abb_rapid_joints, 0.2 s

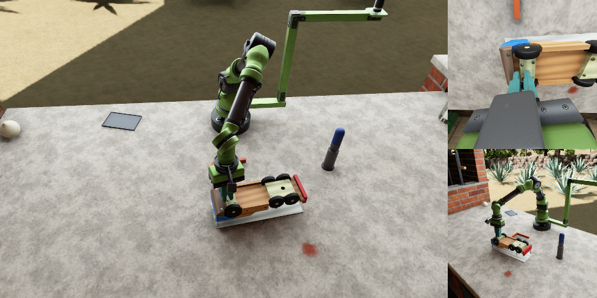R joints -23 37 -43 92 12 70 116, 469 -56 874, 7 2 -100, -27 96 0, 11. Camera 1060 -115 1685, -70 6 -71, 7 100 1
MoveAbsJ [-22.7,36.7,-42.9,91.8,11.6,69.6,115.9], vmax, fine, tool0;
g_MoveTo 10.5;

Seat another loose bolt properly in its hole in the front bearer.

MoveAbsJ [-22.4,39.2,-43.2,87.7,7.6,75.6,116.3], vmax, fine, tool0;
